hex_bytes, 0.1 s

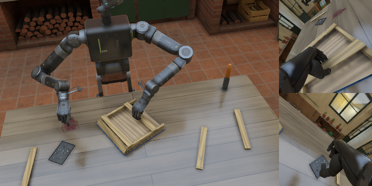R -463 1243 1091, 3 97 -26, 16 -26 -95, 30, tips 15 16 107, 16 79 107, 6 44 74, -10 41 66, -21 40 60. L -64 1362 1251, 0 100 0, 81 0 59, 24, tips 15 -26 124, 21 -65 126, 4 -65 125, -12 -66 121, -27 -61 109. Base. Camera 1415, -3 68 73, 100 4 0

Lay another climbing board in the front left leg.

800800800800800800AF5800800800800800800800800800800800800800800800800800800800800800E747FB82680F7F97E98058008008008008008007FE811800800800800
